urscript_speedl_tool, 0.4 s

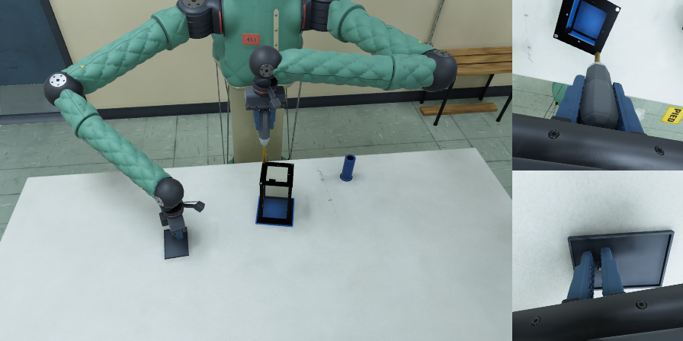R -265 1099 774, 0 100 0, 33 0 -94, 10. L 21 763 934, 0 100 -2, -100 0 -8, 32. Base. Camera 1114, 0 72 70, 100 1 0

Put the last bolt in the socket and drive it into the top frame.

speedl(in_tool([0.002, 0.002, 0.000, -0.01, 0.01, 0.02]), a=5) # right
rq_move(238) # right
speedl(in_tool([0.001, 0.000, 0.000, 0.00, 0.00, 0.00]), a=5) # left
rq_move(214) # left
set_base([0.000, 0.000, 0.000])
